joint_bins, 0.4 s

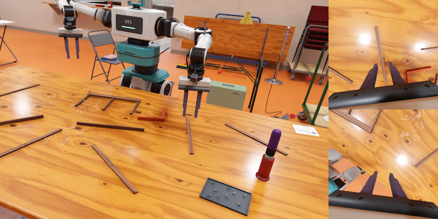R joints 120 59 -114 122 -76 84 19, 375 -250 178, 0 0 -100, 64 -76 0, 44. L joints 92 64 -99 49 -84 86 12, 488 604 98, -1 -1 -100, 45 -89 0, 40. Torso joints 315. Base. Camera 1370 943 570, -79 -42 -44, -50 86 7

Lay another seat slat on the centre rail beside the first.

128 128 128 128 128 128 128 87 126 123 129 114 130 127 124 80 128 128 128 128
